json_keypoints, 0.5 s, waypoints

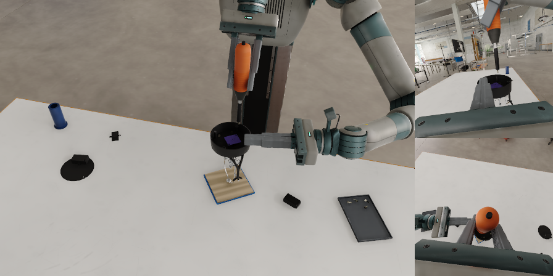R 561 15 1130, 57 1 -82, 1 -100 -1, 36. L 588 52 982, 17 -98 -3, -98 -17 0, 0. Base. Camera 1274 125 1626, -71 -19 -68, -26 97 -1
{"right": {"points": [492.2, 14.0, 1228.3, 560.8, 43.4, 1130.1, 561.1, -13.1, 1129.7]}, "left": {"points": [567.2, 169.9, 985.7, 578.4, 50.1, 981.7, 598.0, 53.6, 981.7]}, "base": [0.0, 0.0, 0.000]}

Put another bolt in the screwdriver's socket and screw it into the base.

{"right": {"points": [487.1, 11.5, 1189.3, 555.4, 34.6, 1090.6, 555.5, -11.9, 1090.7]}, "left": {"points": [566.8, 169.3, 980.8, 577.6, 49.4, 976.6, 597.7, 53.0, 976.7]}, "base": [1.0, -0.3, 0.000]}
